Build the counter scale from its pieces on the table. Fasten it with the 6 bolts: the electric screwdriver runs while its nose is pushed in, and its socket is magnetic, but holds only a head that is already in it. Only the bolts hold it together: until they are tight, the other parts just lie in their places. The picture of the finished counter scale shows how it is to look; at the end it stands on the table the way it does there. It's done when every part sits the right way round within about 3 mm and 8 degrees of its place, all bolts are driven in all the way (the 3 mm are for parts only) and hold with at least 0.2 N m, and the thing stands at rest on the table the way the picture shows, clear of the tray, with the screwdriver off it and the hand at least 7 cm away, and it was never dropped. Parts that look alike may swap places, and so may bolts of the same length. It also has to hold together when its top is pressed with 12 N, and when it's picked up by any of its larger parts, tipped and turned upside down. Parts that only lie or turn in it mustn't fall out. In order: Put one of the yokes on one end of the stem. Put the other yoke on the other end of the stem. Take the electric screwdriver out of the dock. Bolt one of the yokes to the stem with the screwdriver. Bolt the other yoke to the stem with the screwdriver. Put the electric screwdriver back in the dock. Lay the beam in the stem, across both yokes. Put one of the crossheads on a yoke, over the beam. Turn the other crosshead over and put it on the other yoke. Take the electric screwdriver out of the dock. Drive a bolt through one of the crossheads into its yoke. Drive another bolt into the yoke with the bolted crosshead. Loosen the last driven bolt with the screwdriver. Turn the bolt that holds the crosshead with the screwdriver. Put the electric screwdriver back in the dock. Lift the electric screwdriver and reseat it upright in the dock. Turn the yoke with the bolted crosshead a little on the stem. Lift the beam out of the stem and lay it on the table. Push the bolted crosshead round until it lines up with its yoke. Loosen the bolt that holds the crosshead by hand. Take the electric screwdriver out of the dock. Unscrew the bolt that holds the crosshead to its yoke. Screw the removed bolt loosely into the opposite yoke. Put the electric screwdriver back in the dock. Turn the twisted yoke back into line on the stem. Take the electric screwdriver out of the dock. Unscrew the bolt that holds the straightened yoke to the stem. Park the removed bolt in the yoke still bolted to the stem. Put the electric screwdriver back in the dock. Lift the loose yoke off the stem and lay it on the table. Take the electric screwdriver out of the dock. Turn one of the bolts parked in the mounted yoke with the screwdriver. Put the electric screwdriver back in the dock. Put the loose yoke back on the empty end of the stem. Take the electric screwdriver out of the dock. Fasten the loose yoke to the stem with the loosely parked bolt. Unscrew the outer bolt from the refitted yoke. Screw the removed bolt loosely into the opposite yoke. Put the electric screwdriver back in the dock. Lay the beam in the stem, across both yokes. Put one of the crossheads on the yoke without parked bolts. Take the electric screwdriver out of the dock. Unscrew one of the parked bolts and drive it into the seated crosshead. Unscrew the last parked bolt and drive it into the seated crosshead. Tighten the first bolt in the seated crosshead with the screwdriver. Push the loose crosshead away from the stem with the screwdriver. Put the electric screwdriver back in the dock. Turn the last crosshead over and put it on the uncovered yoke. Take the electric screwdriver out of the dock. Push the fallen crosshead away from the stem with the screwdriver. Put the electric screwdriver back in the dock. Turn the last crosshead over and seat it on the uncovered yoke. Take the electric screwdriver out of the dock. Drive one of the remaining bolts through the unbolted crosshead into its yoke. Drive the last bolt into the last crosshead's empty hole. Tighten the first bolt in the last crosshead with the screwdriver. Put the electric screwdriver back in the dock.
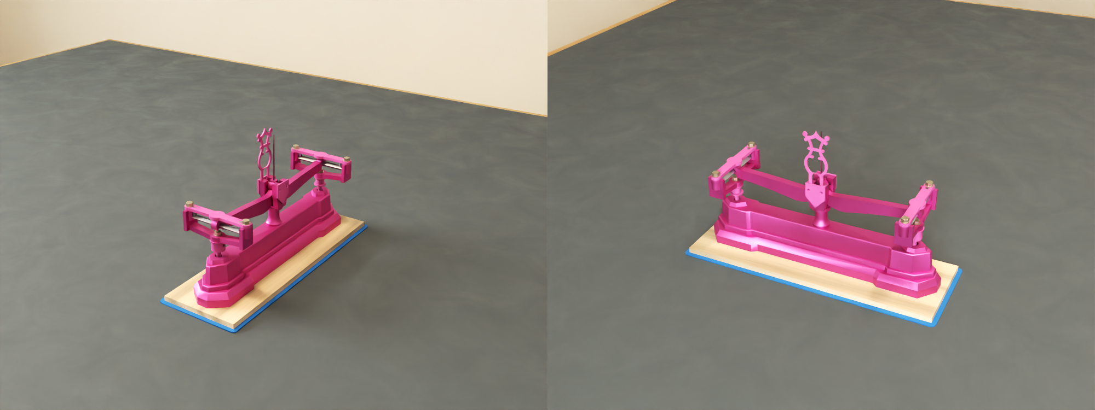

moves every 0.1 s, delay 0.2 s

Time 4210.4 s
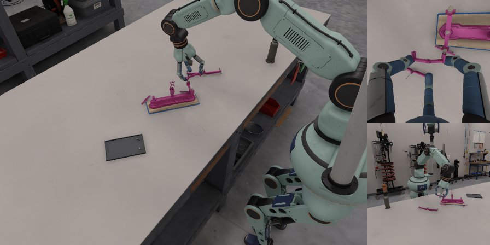C546 R505690503528596506406527521050t500458646i534522646m485509641e551590455

Rt499518495
Rt499518495
Rt499518496
Rt499518496
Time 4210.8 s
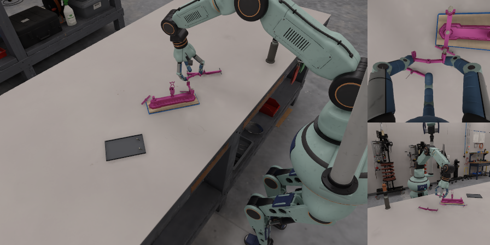C546 R505690503528596506406527521050t500458646i534522646m485509641e551590455

R500500499499500501500t499518495
Rt499518495
R501501499499499502500t499518495i487478494
Rt499518496
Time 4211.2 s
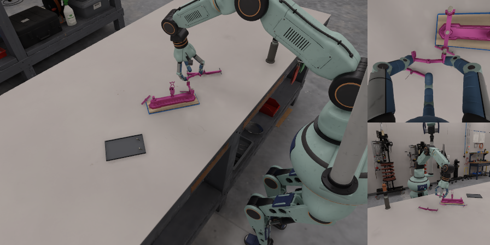C546 R505690503527596505406526521050t500458646i534522646m485509641e551589455

R500501499500500502500t499518496
R500501499t499518496
Rt499518495
Rt499518495i488477494
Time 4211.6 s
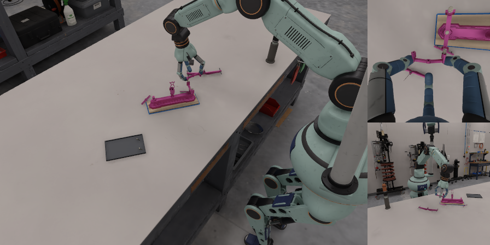C546 R505690503525597505405523520050t500458646i533522646m485509641e552588455

Rt499518495
Rt499518496
Rt499518496
Rt499518496
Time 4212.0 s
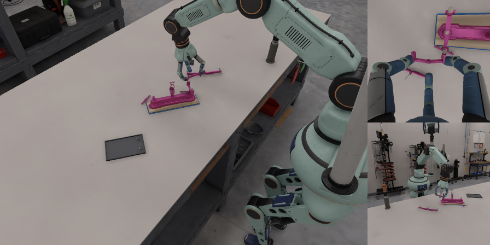C546 R505690503525597505405523520050t500458646i533522646m485509641e552588455

Rt499518495
Rt499518495
Rt499519495
Rt499518496
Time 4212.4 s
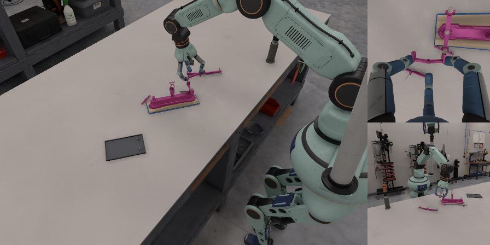C546 R505690503525597505405523520050t500458646i533522646m485509641e552588455

Rt499518496
Rt499518496
Rt499519495
Rt499519495
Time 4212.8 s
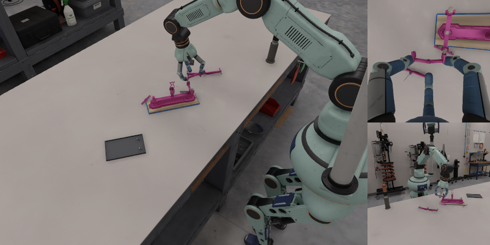C546 R505690503525597505405523520050t500458646i533522646m485509641e552588455

Rt499519495
Rt499518495
Rt499519495
Rt499519495
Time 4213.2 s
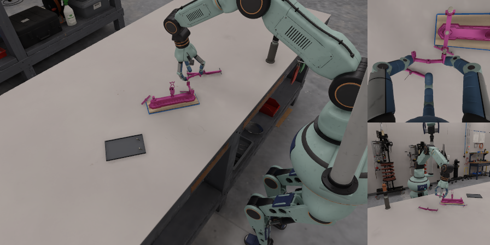C546 R505690503525597505405523520050t500458646i533522646m485509641e552588455

Rt499518496
Rt499518496
Rt499518495
Rt499519495
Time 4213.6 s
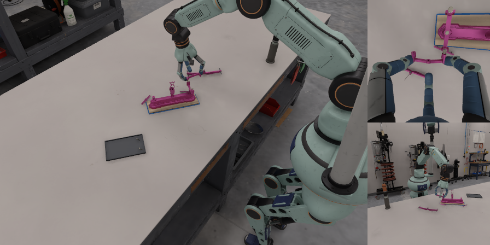C546 R505690503525597505405523520050t500458646i533522646m485509641e552588455

Rt499519495
Rt499519495
Rt499518495
Rt499518495
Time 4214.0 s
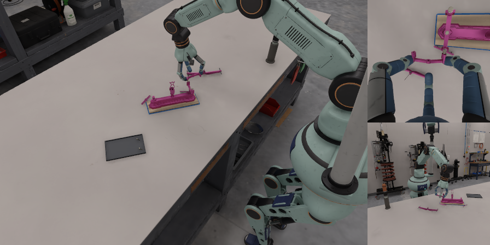C546 R505690503525597505405523520050t500458646i533522646m485509641e552588455

Rt499518495
Rt499519496
Rt499519496
Rt499518496
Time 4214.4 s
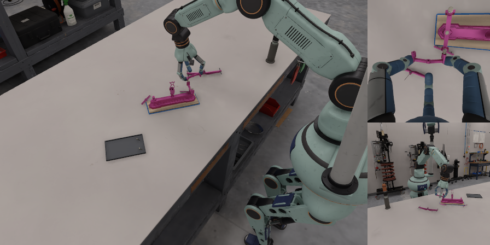C546 R505690503525597505405523520050t500458646i533522646m485509641e552588455

Rt499519495
Rt499519495
Rt499519495
Rt499519495
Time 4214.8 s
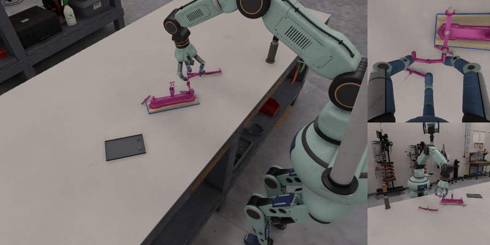C546 R505690502525597505405523520050t500458646i533522646m485509641e552588455

Rt499519495
Rt499519495
Rt499519495
Rt499519495
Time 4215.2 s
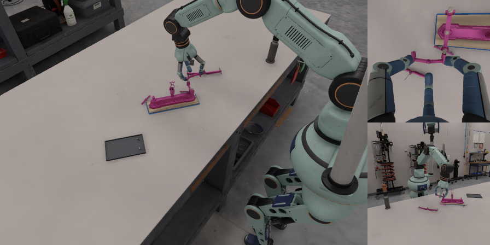C546 R505690502525597505405523520050t500458646i533522646m485509641e552588455

Rt499519495
Rt499519495
Rt499519495
Rt499519495
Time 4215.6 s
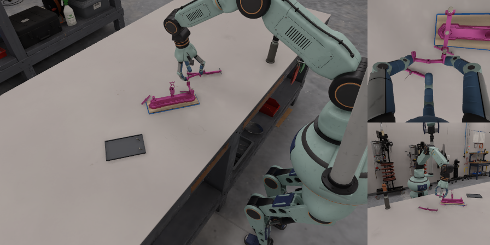C546 R505690502525597505405523520050t500458646i533522646m485509641e552588455

Rt499519495
Rt499519495
Rt499519495
Rt499519495
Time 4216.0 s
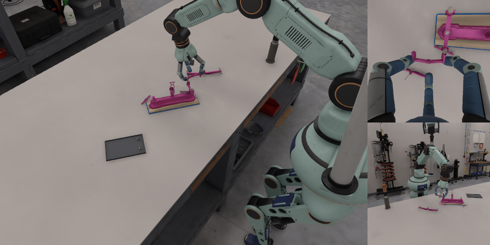C546 R505690502525597505405523520050t500458646i533522646m485509641e552588455

Rt499519495
Rt499519495
Rt499519495
Rt499519495
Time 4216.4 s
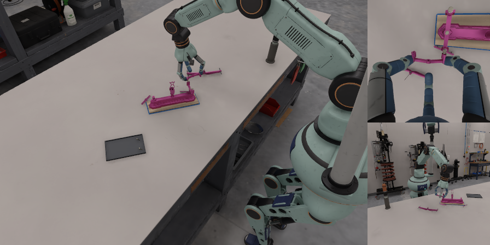C546 R505690502525597505405523520050t500458646i533522646m485509641e552588455

Rt499519495
Rt499519495
Rt499519495
Rt499519495
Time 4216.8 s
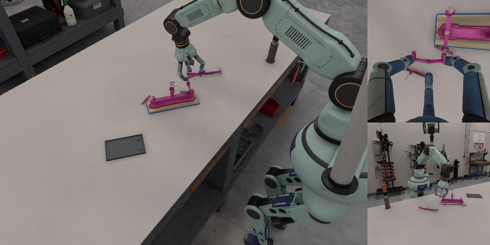C546 R505690502525597505405523520050t500458646i533522646m485509641e552588455

Rt499519495
Rt499519495
Rt499519495
Rt499519495
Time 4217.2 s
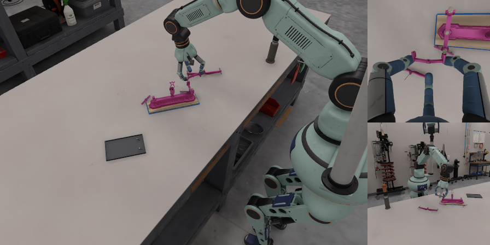C546 R505690502525597505405523520050t500458646i533522646m485509641e552588455

Rt499519495
Rt499519495
R500500499500500499500t499519495
R499500499500500498500t499519495
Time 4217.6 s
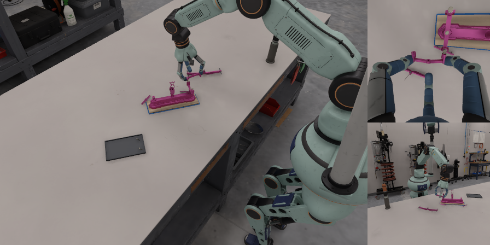C546 R505690502525597505405523520050t500458646i533522646m485509641e552588455

R499499499t499519495
Rt499519495
Rt499519495
Rt499519495
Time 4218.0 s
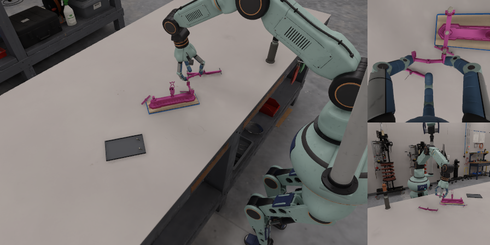C546 R505690502526596505405524520050t500458646i533522646m485509641e552588455

Rt499519495
Rt499519495
Rt499519495
Rt499519495
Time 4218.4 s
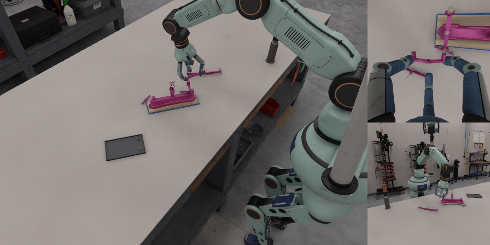C546 R505690502526596505405524520050t500458646i533522646m485509641e552588455

Rt499519495
Rt499519495
Rt499519495
R500500499500500499500t499519495
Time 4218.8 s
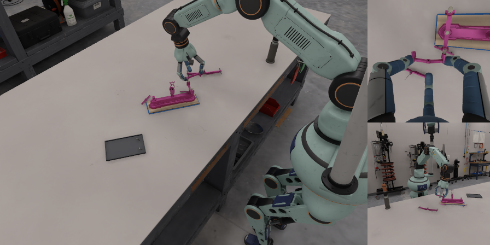C546 R505690502526596505405525520050t500458646i533522646m485509641e552588455

Rt499519495
R499499498t499518495
R499499498501499498500t499519495
Rt499519495
